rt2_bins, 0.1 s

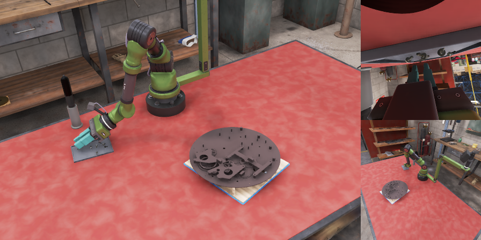R 71 -409 32, -20 -86 -47, 98 -22 -1, 17. Camera 1238 -579 917, -72 37 -59, 50 87 -6

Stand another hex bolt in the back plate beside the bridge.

0 129 128 126 128 128 128 209
